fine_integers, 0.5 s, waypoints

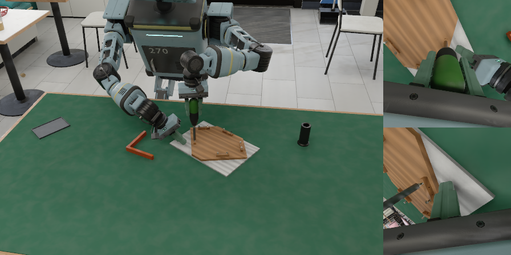R 555 152 781, -9 64 -76, 11 -76 -65, 0. L 559 203 933, 10 2 -99, 27 -96 1, 36. Base. Camera 1769 449 1752, -79 -17 -59, -18 98 -4
55471,15156,78087,-24340,-1708,648,0,55867,20336,93343,-31010,-4197,-1592,3599,0,0,0

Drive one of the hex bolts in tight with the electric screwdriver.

55390,15113,77494,-24430,-1702,707,0,55915,20377,93391,-30988,-4193,-1615,2264,0,7,0
